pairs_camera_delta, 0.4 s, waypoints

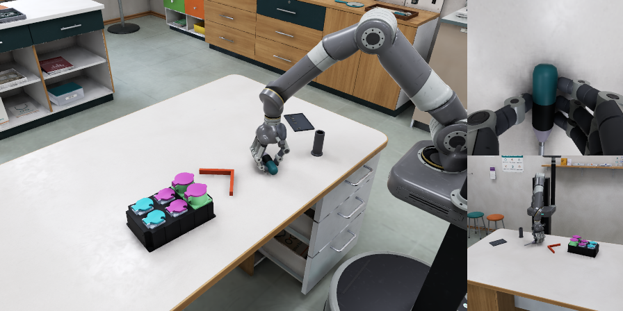R 137 24 1521, -1 83 56, -97 14 -22, 30, tips 0 -29 175, 30 24 178, 0 24 178, -30 24 178. Base. Camera 915, 1 -82 -57

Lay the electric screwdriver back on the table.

position x=+0 y=+0 z=+0 grip=+13 thumb thumb_x=+0 thumb_y=-9 thumb_z=+0 index index_x=+0 index_y=+9 index_z=+0 middle middle_x=+0 middle_y=+9 middle_z=+0 ring ring_x=+0 ring_y=+9 ring_z=+0
